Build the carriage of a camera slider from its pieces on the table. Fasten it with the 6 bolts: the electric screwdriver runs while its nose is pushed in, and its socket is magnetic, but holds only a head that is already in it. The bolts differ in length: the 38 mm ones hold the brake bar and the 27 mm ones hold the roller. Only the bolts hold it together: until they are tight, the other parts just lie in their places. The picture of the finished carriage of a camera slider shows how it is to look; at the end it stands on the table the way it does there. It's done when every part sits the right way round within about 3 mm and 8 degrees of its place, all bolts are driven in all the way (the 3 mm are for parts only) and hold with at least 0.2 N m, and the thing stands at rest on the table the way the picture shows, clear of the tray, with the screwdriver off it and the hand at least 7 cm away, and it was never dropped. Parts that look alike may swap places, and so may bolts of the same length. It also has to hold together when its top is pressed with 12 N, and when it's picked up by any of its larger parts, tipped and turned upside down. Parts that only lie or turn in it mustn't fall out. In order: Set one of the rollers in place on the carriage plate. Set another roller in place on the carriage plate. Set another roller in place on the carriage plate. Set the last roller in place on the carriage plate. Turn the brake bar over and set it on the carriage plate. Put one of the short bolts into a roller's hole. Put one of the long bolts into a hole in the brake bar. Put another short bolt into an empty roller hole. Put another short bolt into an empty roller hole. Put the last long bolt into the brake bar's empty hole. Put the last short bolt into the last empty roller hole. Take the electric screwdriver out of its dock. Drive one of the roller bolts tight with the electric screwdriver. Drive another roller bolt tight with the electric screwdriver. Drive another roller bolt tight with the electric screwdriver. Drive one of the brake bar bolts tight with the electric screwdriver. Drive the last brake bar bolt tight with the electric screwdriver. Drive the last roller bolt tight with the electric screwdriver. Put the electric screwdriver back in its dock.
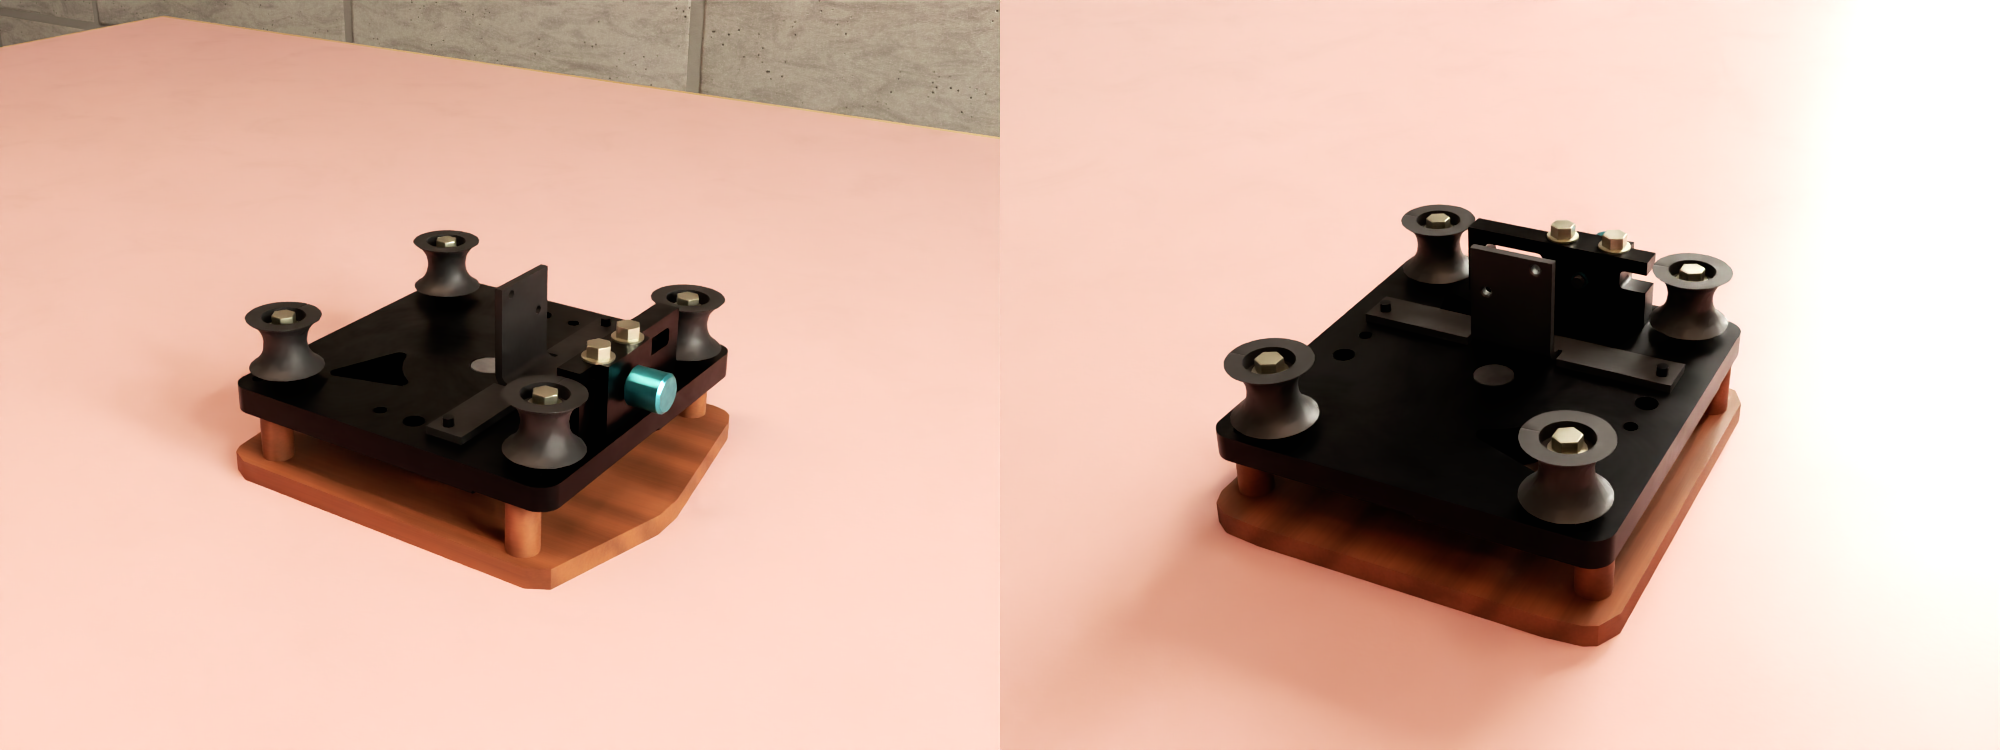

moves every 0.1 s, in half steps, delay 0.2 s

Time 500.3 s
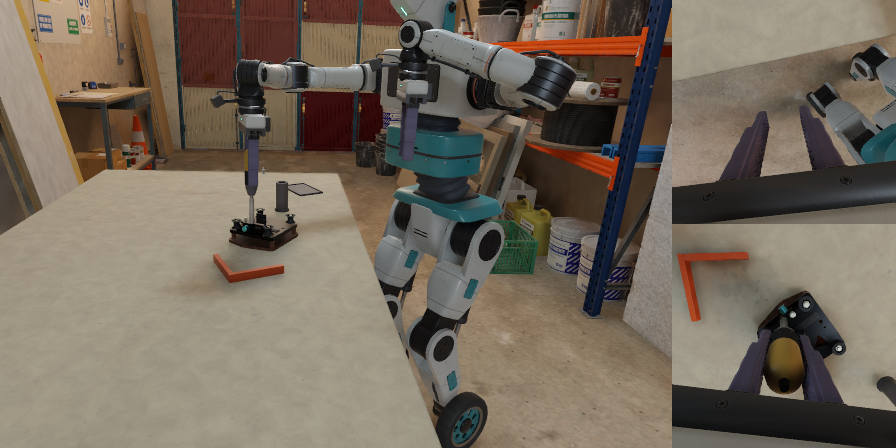C519 R452579554498600501471499596034e471517634 L547553536500600501498499600040e600509493

hold
hold
hold
hold
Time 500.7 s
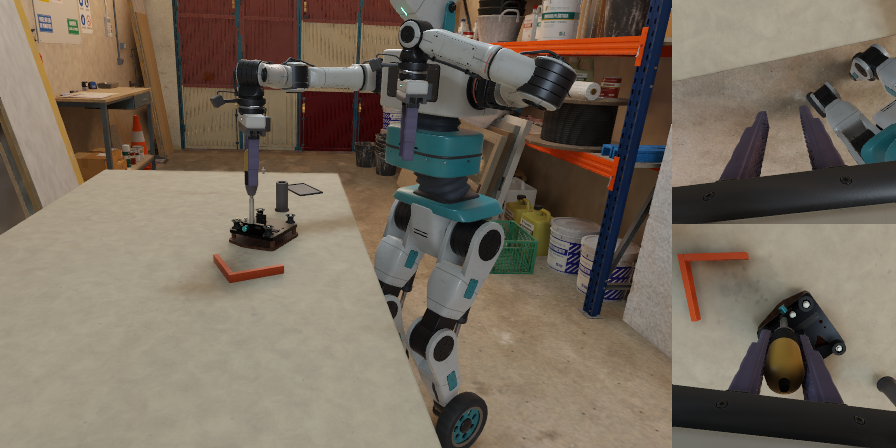C519 R452579554498600501471499596034e471517634 L547553536500600501498499600040e600509493

hold
hold
hold
hold
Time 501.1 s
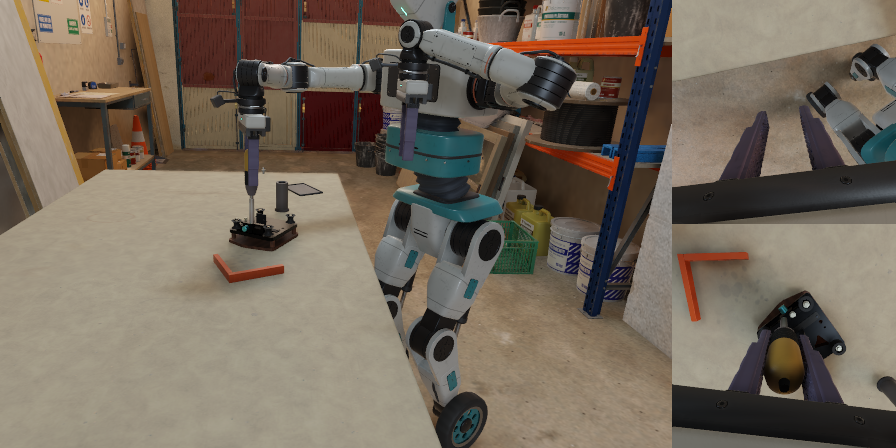C519 R452579554498600501471499596034e471517634 L547553536500600501498499600040e600509493

hold
hold
R500506500
R500502500
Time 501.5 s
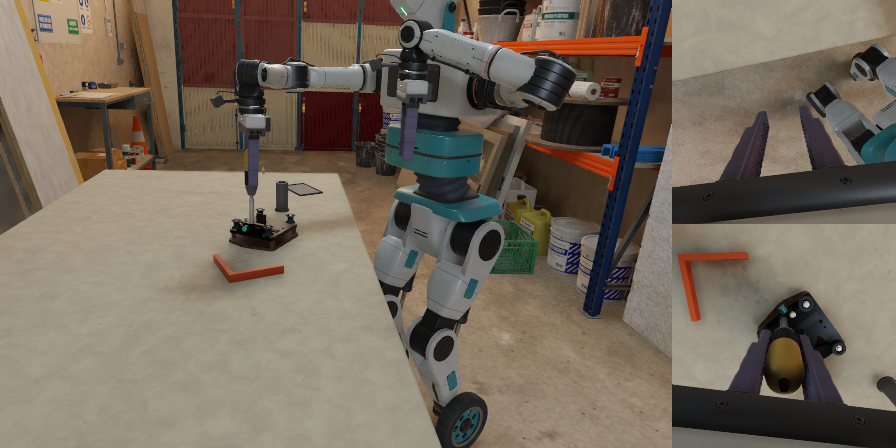C519 R452579554498600501471499596034e471517634 L547553536500600501498499600040e600509493

R498492501
R497478502
R489470505
R481470511
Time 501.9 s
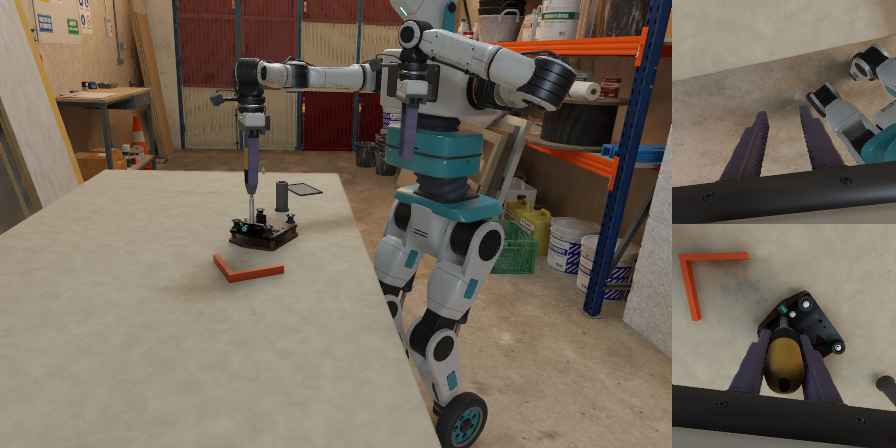C519 R452578554499600501471499596034e470516634 L547554536500600501498499600040e600509493

R485490510
R486506507
R491510504
R497508499
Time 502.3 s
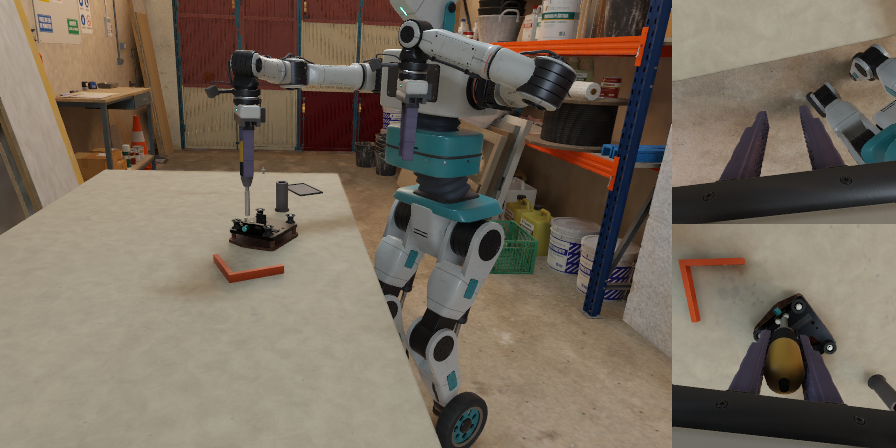C519 R448575557499600501471499596034e470515635 L547554536500600501498499600040e600509493

R501506497
R501506497
R500508500
R500510500
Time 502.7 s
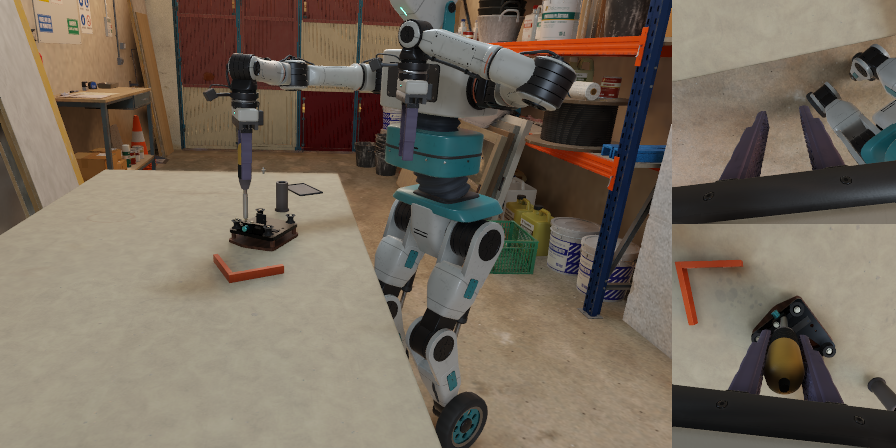C519 R448576556498600501471498596034e470515634 L547553536500600501498499600040e600509493

R500514500
R500516500
R503520501
R503528501
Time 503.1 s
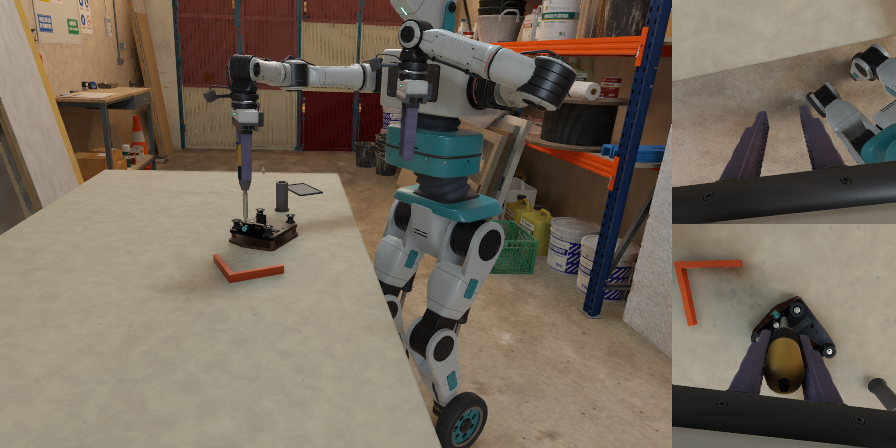C519 R448577556498600501471498596034e470516634 L547553536500600501498499600040e600509493

R503526501
R501522502
hold
hold
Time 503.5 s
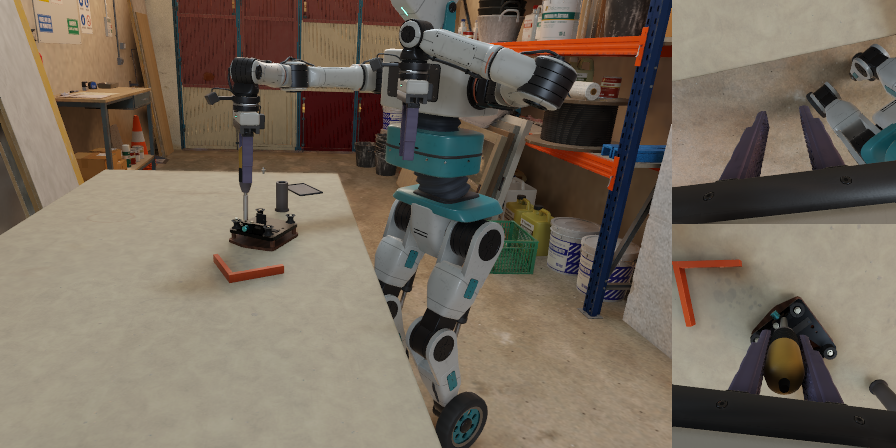C519 R448578557497600501471498596034e470517635 L547553536500600501498499600040e600509493

hold
hold
hold
R500516500
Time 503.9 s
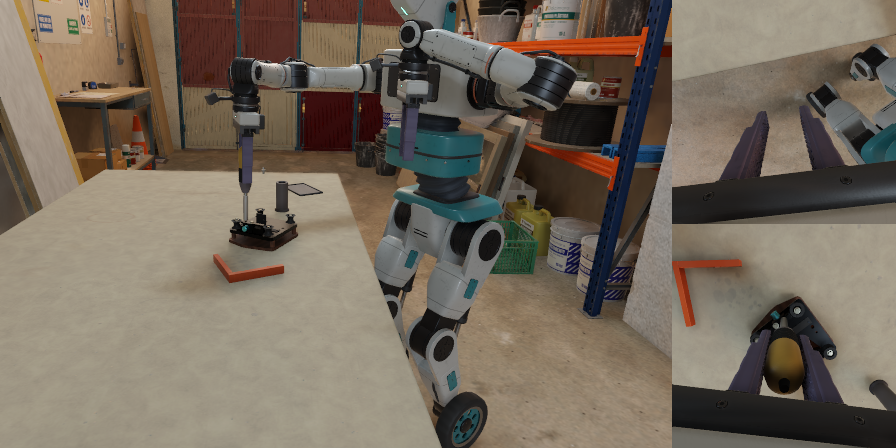C519 R448578557497600501471498596034e470517635 L547554536500600501498499600040e600509493

R500512500
hold
hold
hold
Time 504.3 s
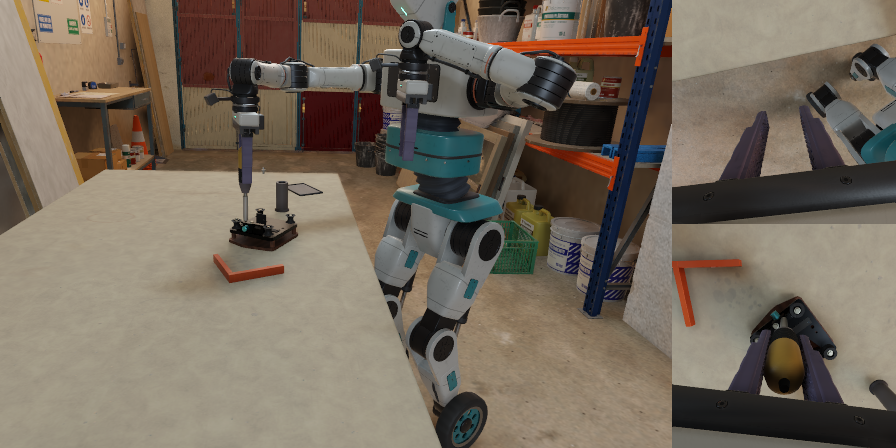C519 R448579557498600501471498596034e470517635 L547554536500600501498499600040e600509493

R500512500
hold
hold
R502512499
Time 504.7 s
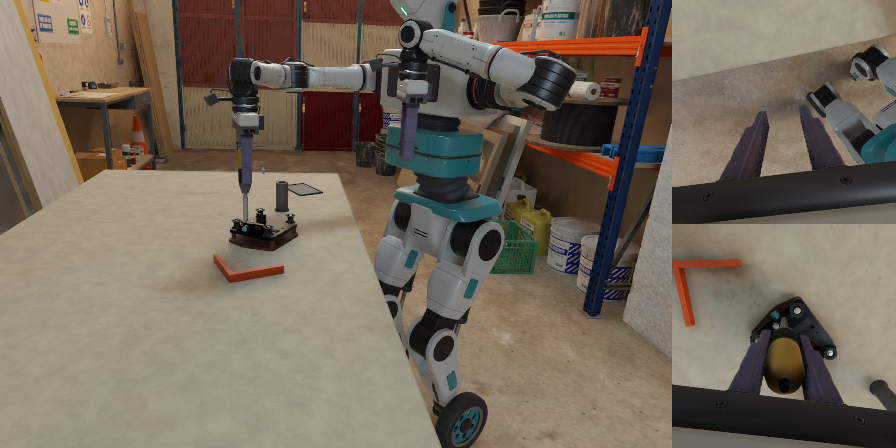C519 R448579557498600501471498596034e470517635 L547553536500600501498499600040e600509493

Re500498500
R502514499 Le500500500
R500514500e498504501
hold
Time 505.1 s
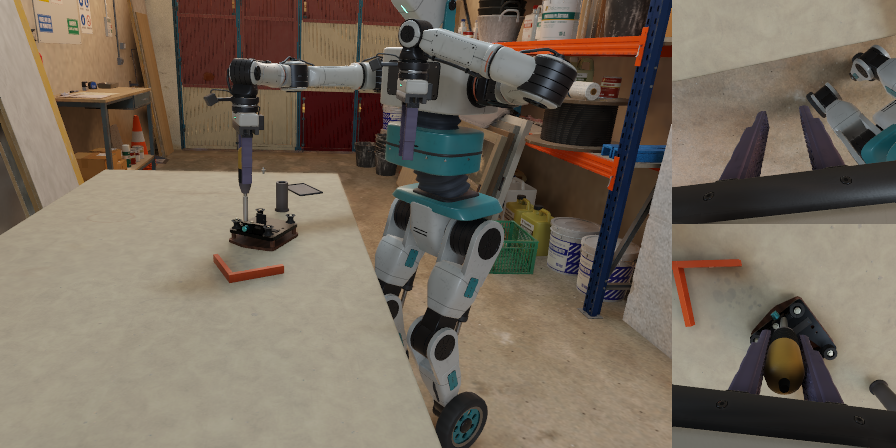C519 R448579556498600501471498596034e470517634 L547553536500600501498499600040e600508493

hold
R500512500
hold
hold
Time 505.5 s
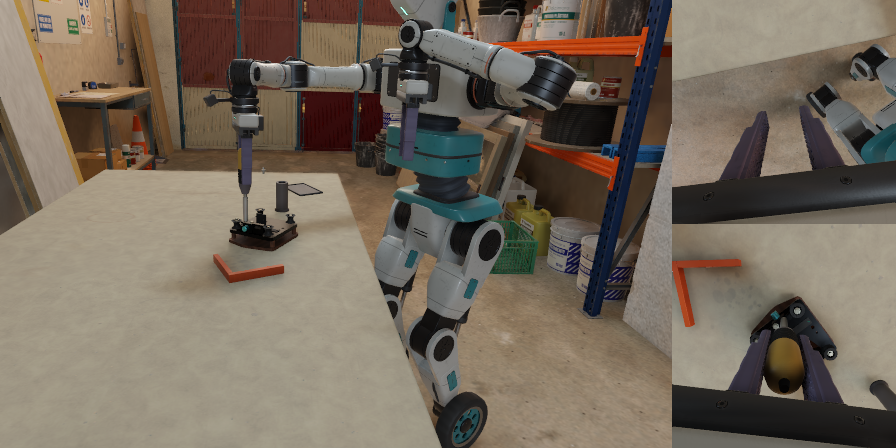C519 R448579556498600501471498596034e470516634 L547553536500600501498499600040e600509493

R500512500
hold
R500512500
hold
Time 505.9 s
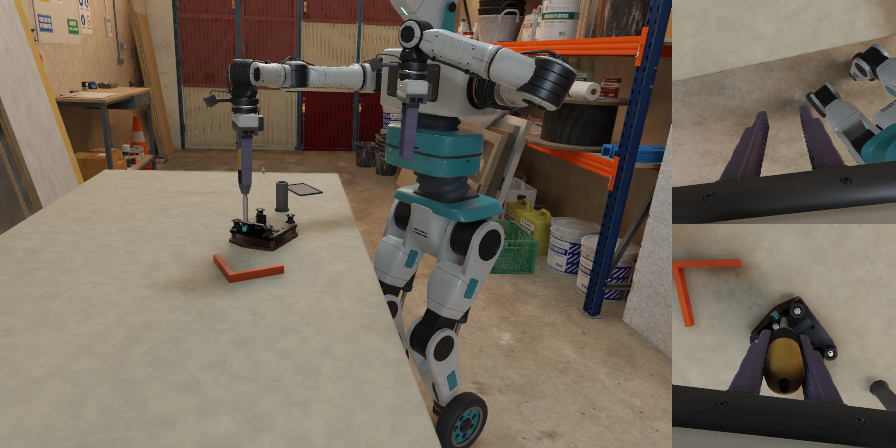C519 R448579556498600501471498596034e470516634 L547553536500600501498499600040e600509493

hold
hold
hold
hold
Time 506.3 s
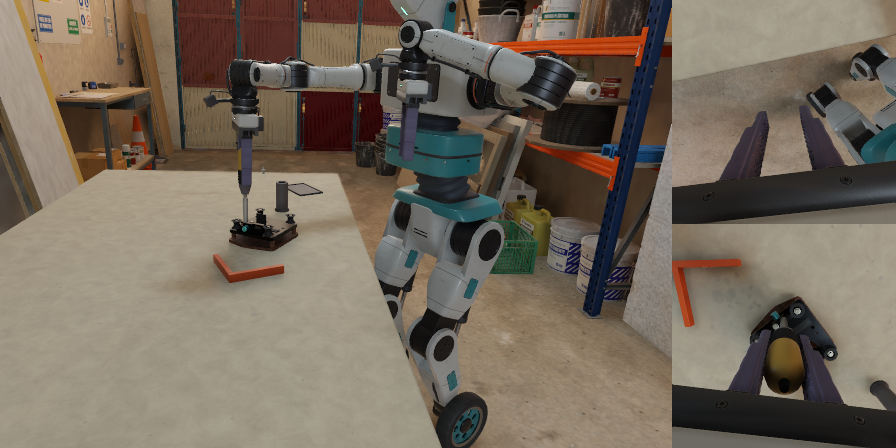C519 R448579556498600501471498596034e470516634 L547553536500600501498499600040e600509493

hold
hold
hold
hold
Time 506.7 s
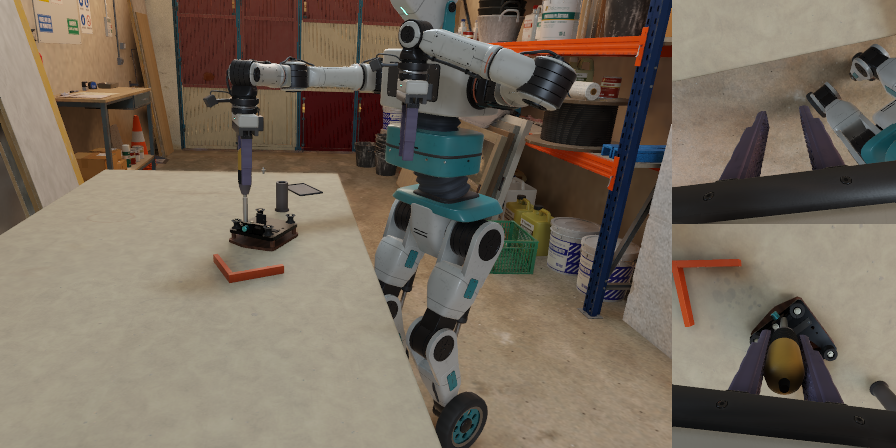C519 R448580556498600501471498596034e470517635 L547553536500600501498499600040e600509493

hold
hold
hold
hold
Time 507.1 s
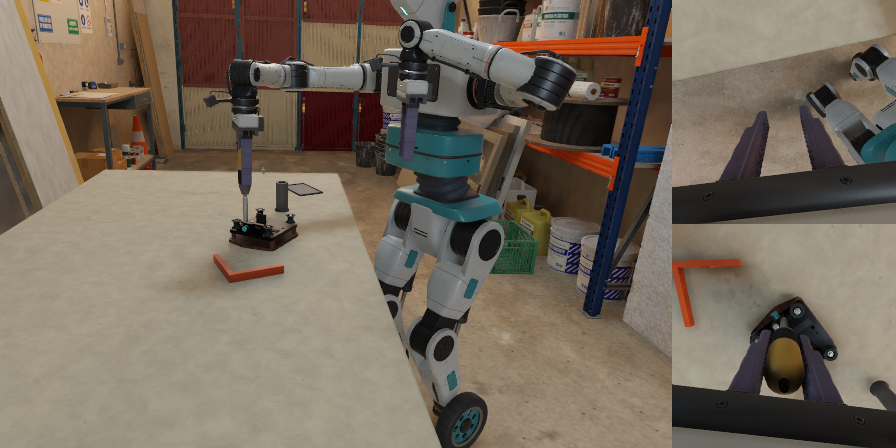C519 R448579556498600501471498596034e470517635 L547553536500600501498499600040e600509493

hold
hold
hold
hold
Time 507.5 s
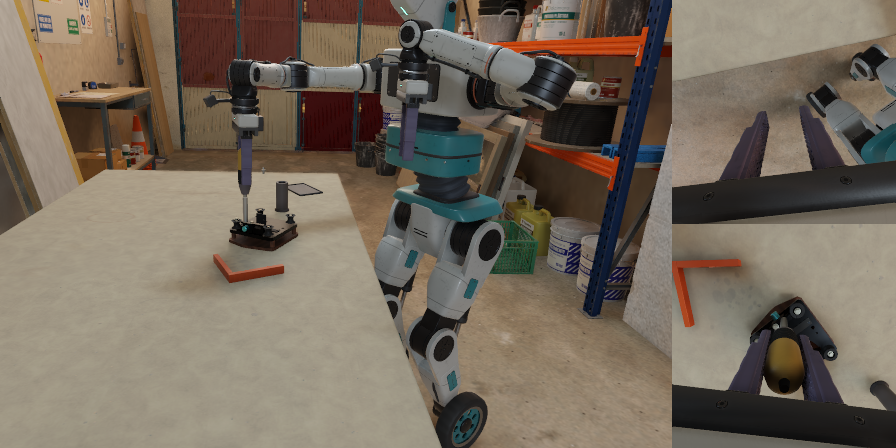C519 R448580556498600501471498596034e470517635 L547553536500600501498499600040e600509493

hold
hold
hold
hold
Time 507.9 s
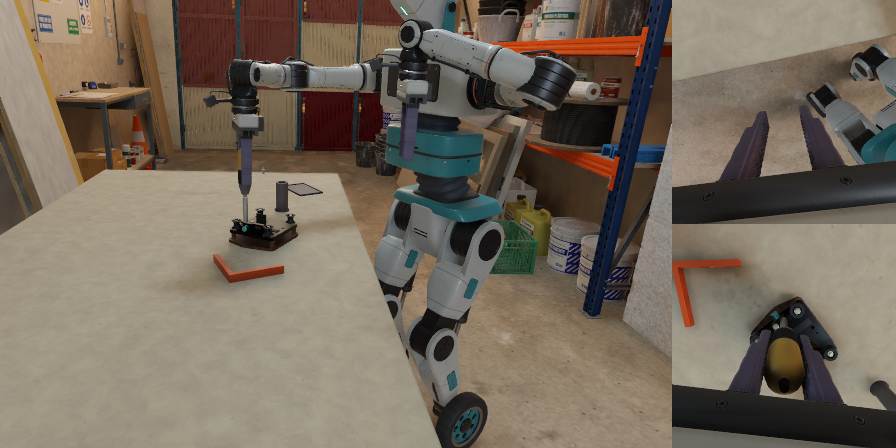C519 R448580556498600501471498596034e470517634 L547553536500600501498499600040e600509493

hold
hold
hold
hold
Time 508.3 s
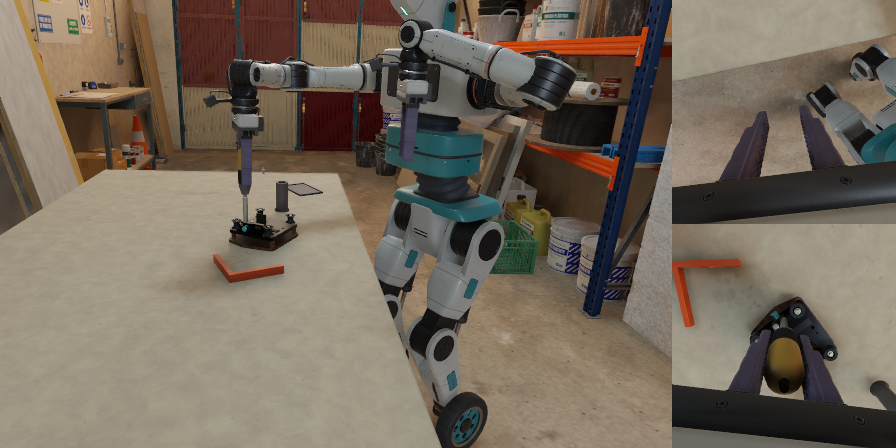C519 R448580556498600501471498596034e470517634 L547553536500600501498499600040e600509493

hold
hold
hold
hold
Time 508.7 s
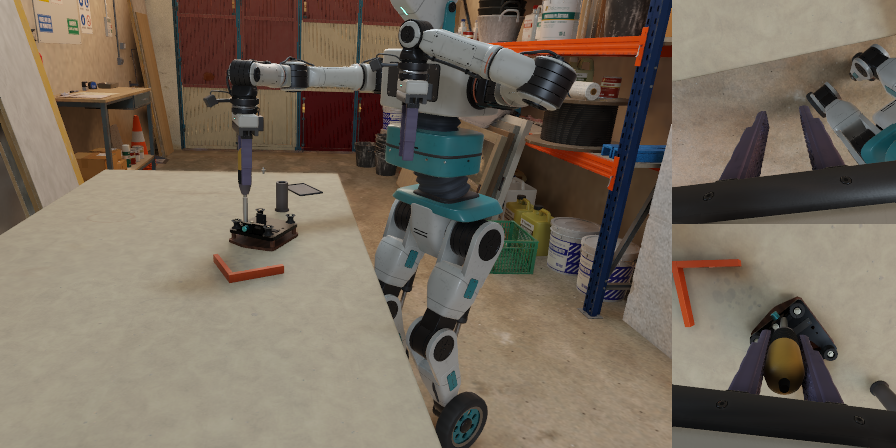C519 R448580556498600501471498596034e470517635 L547553536500600501498499600040e600509493

R502506499
R500496500
R498484501
R493476504
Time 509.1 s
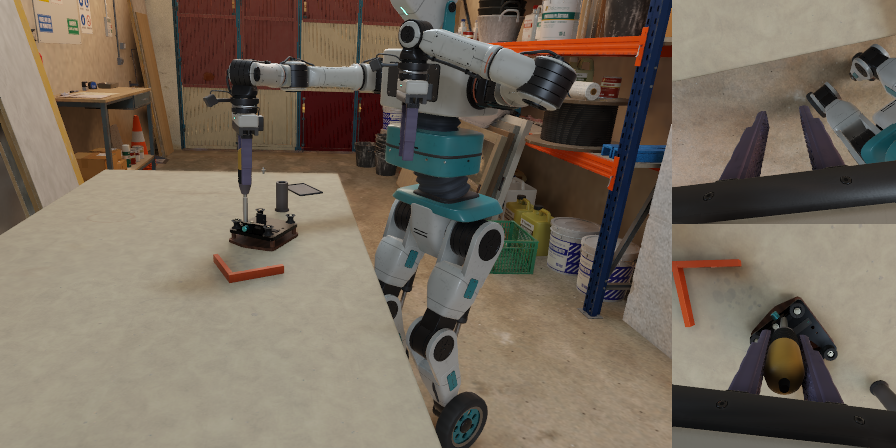C519 R448579556498600501471498596034e470516634 L547554536500600501498499600040e600509493

R482466510
R476476514
R473498513
R476512511
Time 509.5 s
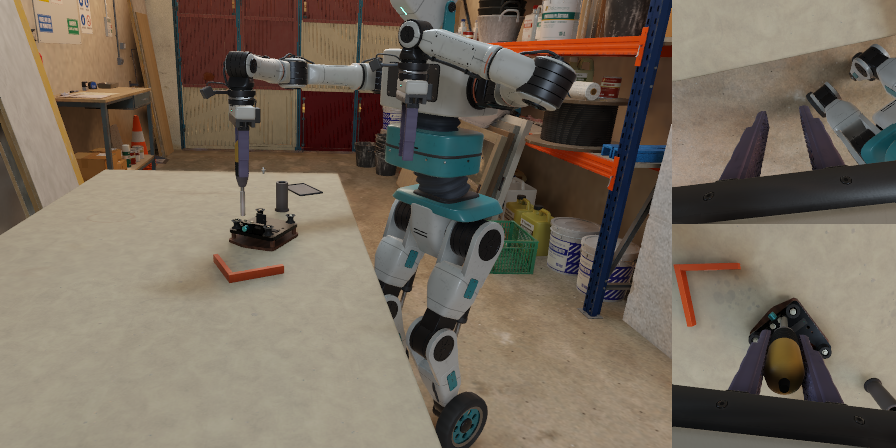C519 R444574558499600501471499596034e470514635 L547553536500600501498499600040e600509493

R487518506
R495516503
R501510502
R501504502
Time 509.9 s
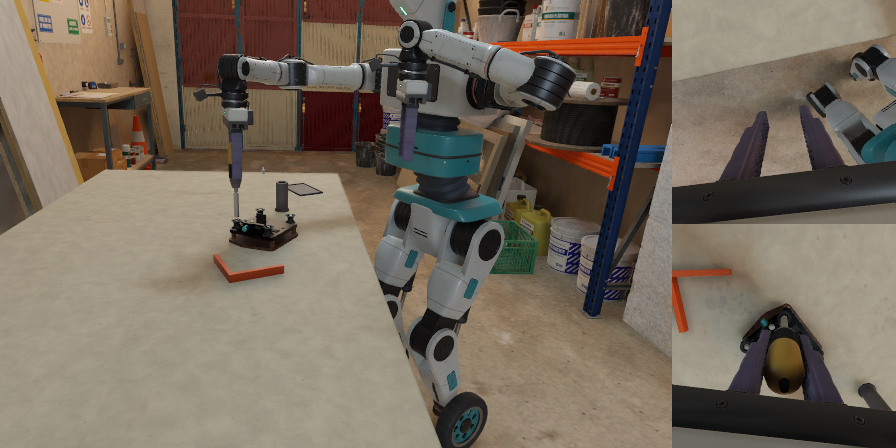C519 R441577560499600501471499596034e469516636 L547554536500600501498499600040e600509493

R500506500
R498508501
R500512500
R500514500
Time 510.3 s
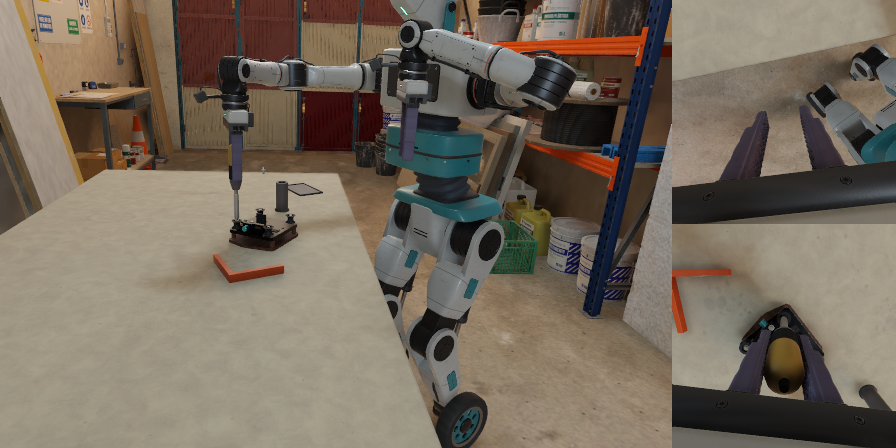C519 R441578560499600501471499596034e469516636 L547553536500600501498499600040e600509493

R500516500
R500516500
R501516502
R500516500
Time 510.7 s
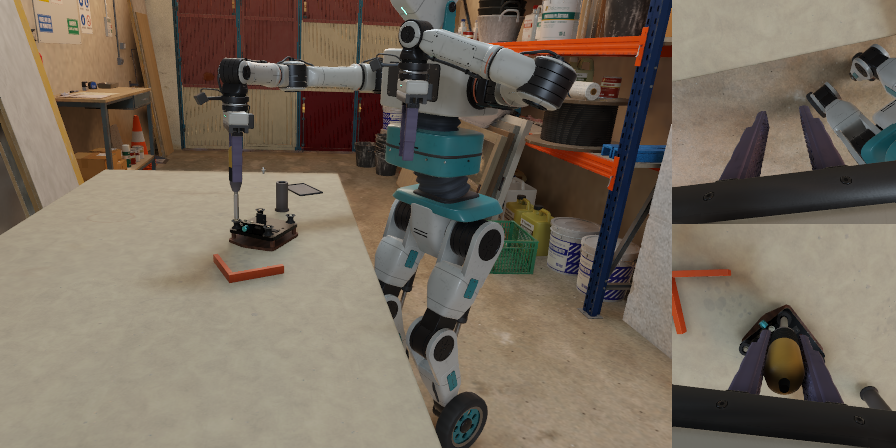C519 R441579560498600501471499596034e469517636 L547554536500600501498499600040e600509493

hold
hold
R501512502
hold
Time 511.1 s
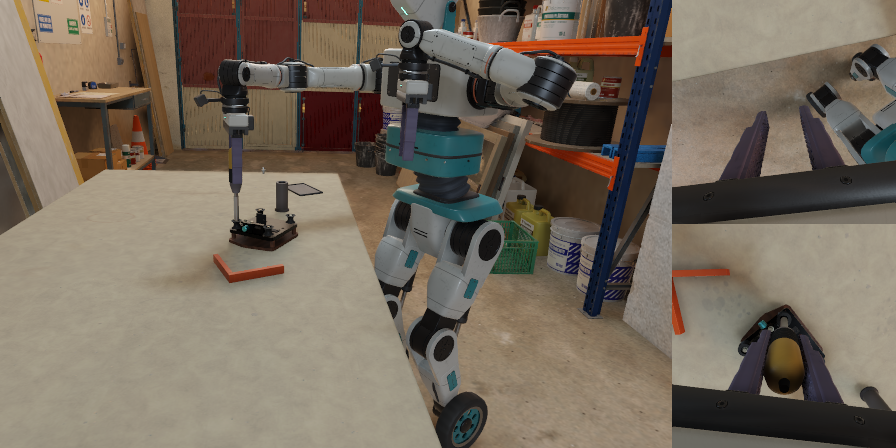C519 R441580560498600501471499596034e469517636 L547554536500600501498499600040e600509493

R501512502
hold
hold
hold
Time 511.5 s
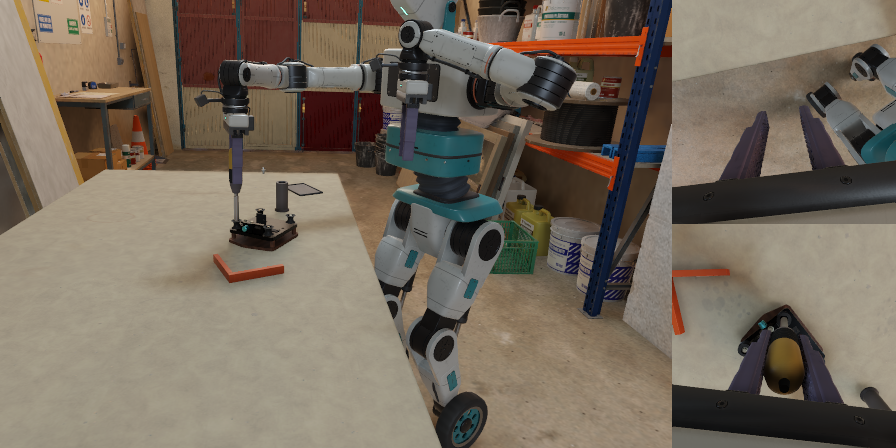C519 R441580560498600501471499596034e469517637 L547554536500600501498499600040e600509493

hold
hold
R500512500
R500514500
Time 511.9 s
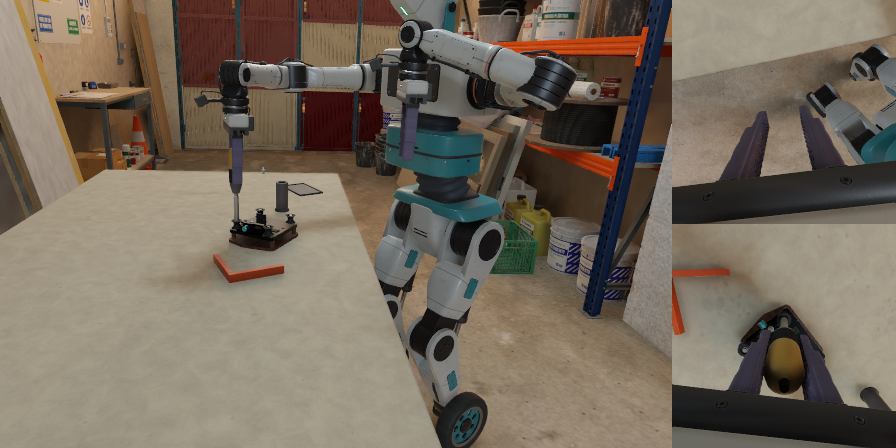C519 R441580560498600501471499596034e469517636 L547554536500600501498499600040e600509493

hold
hold
R500512500
hold
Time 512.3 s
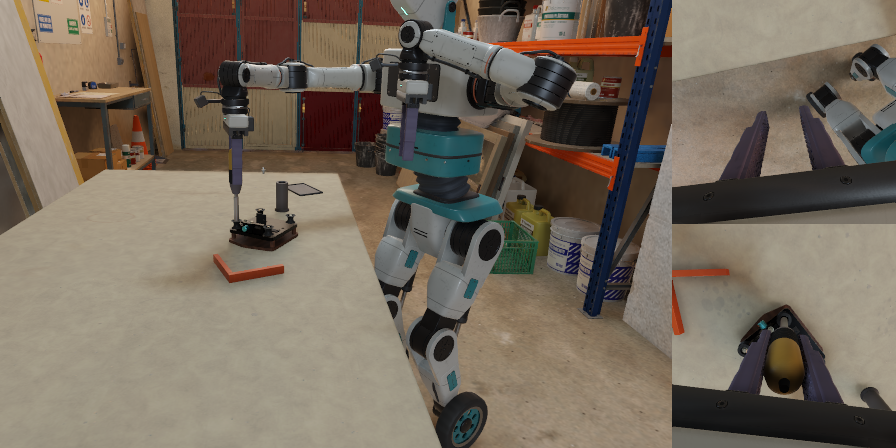C519 R441580560498600501471499596034e469517636 L547553536500600501498499600040e600509493

hold
R499512498
hold
R502512499
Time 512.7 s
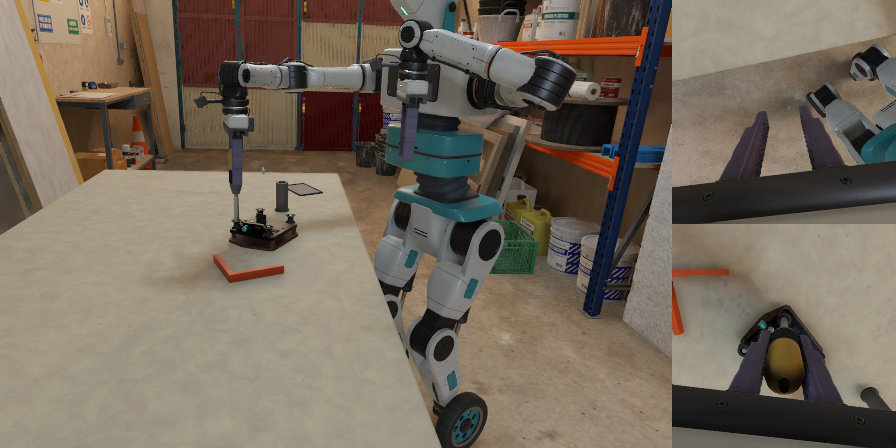C519 R441581560498600501471499596034e469517636 L547553536500600501498499600040e600509493

hold
R500512500
hold
hold
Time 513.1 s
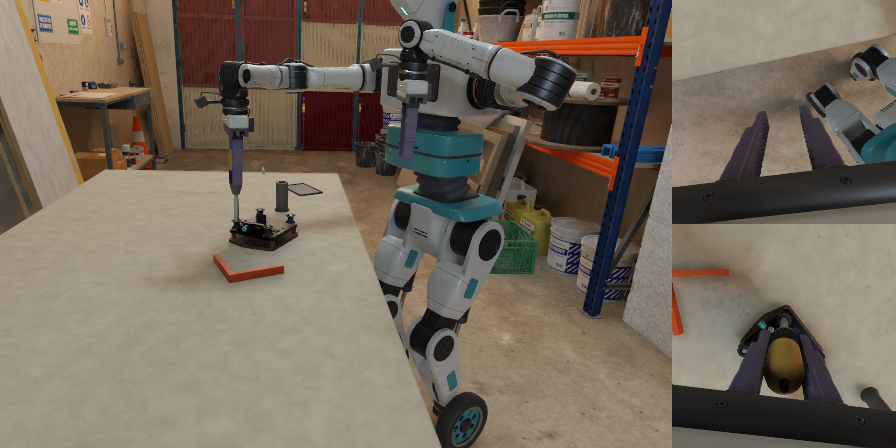C519 R441581560498600501471498596034e470517636 L547553536500600501498499600040e600509493

R502512499
hold
R502512499
hold
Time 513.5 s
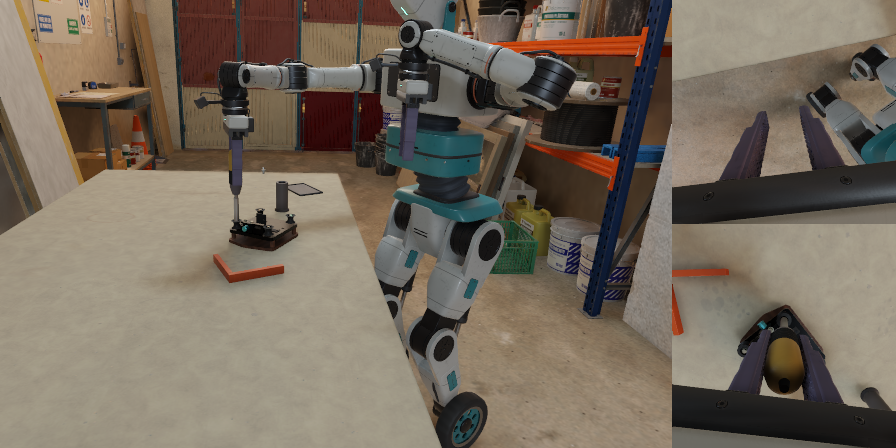C519 R441581560498600501471498596034e470518636 L547553536500600501498499600040e600509493

R499512498
hold
hold
hold
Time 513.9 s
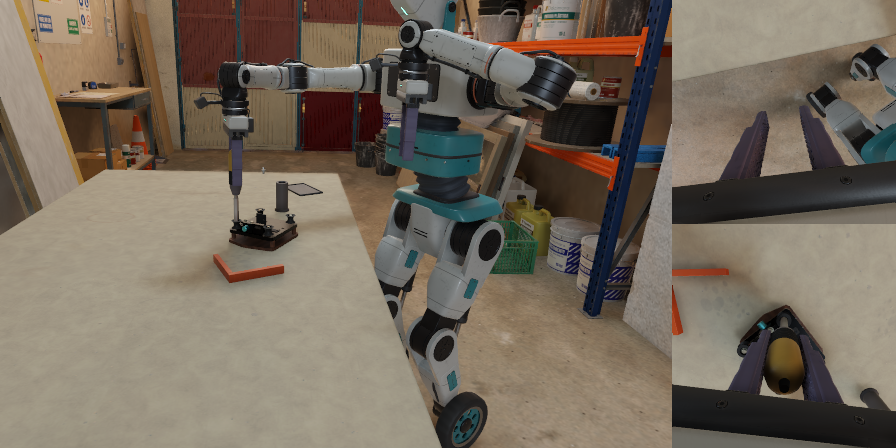C519 R441581560498600501470498596034e470518636 L547553536500600501498499600040e600509493

hold
hold
hold
hold
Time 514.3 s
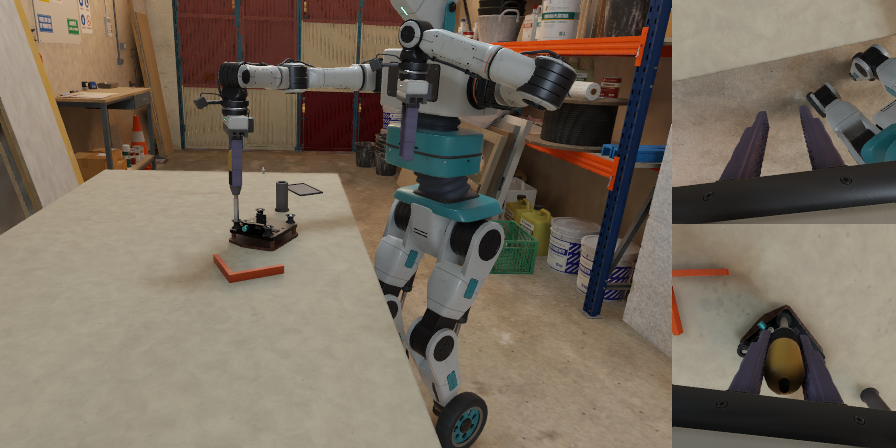C519 R441581560498600501471498596034e470518635 L547553536500600501498499600040e600509493

hold
hold
hold
hold
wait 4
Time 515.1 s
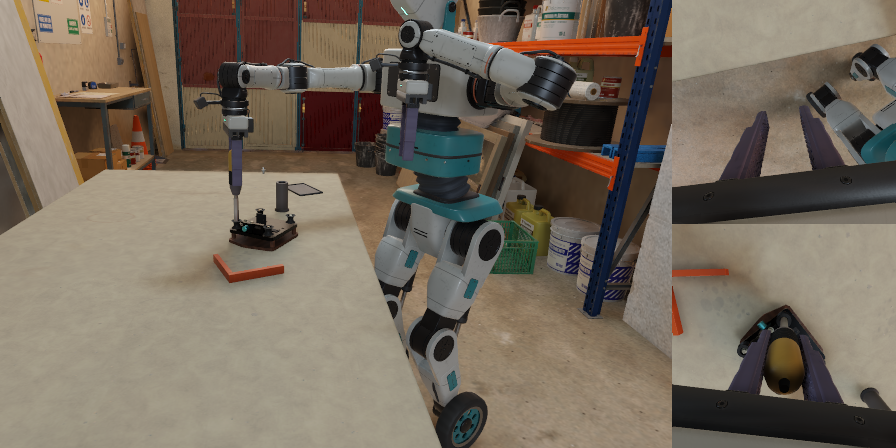C519 R441581560498600501471498596034e470518635 L547553536500600501498499600040e600509493

hold
hold
hold
hold
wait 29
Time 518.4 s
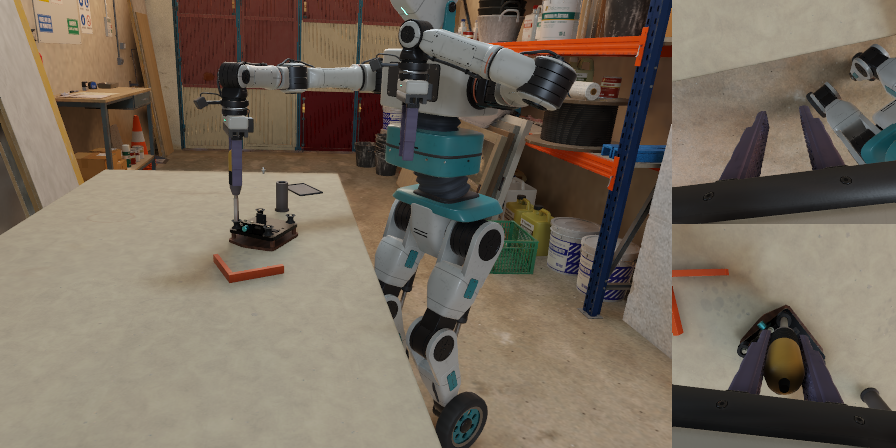C519 R441581560498600501471498596034e470518635 L547553536500600501498499600040e600509493

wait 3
R500506500
R500500500
R500492500
R502482499
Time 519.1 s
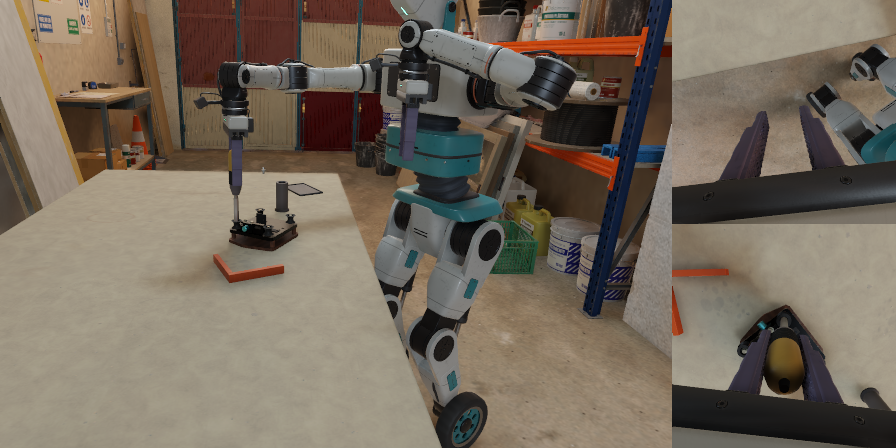C519 R441581560498600501471498596034e470518636 L547554536500600501498499600040e600509493

R504466502
R508452512
R508456526e487474531
R507464543
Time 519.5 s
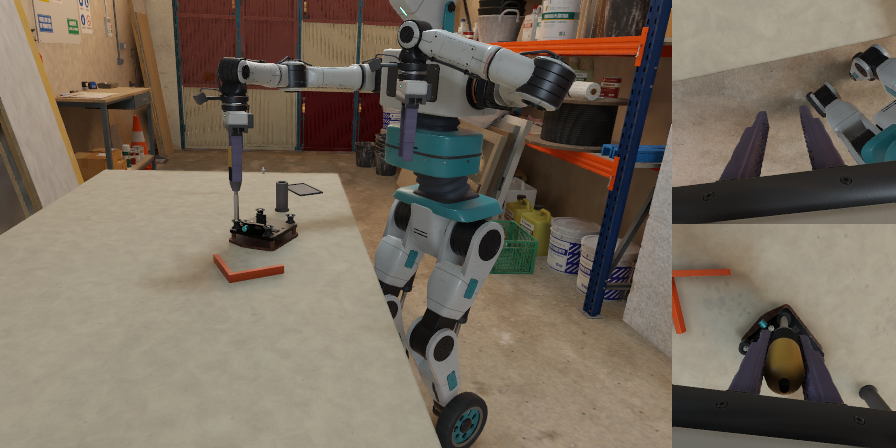C519 R441577560499600501471499596034e469516636 L547554536500600501498499600040e600509493

R513468559
R519476571
R523486584
R527492590
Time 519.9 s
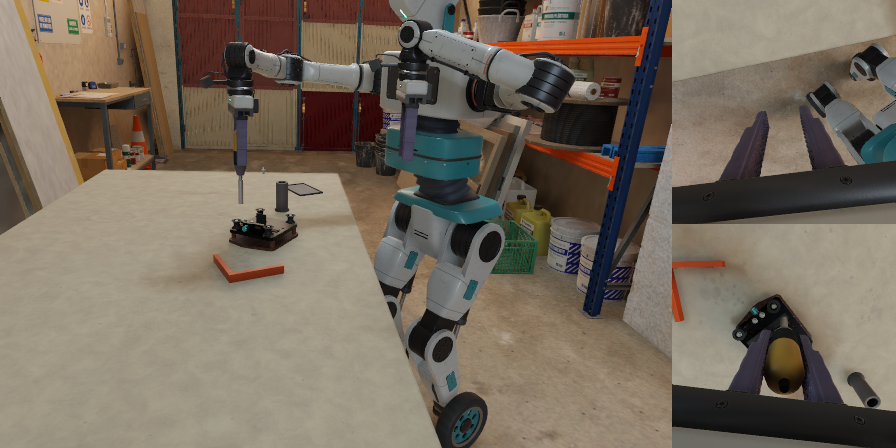C519 R444568571498600501471499596034e464512652 L547553536500600501498499600040e600510494

R531494592
R532494594
R529492594e504498592
R527494593
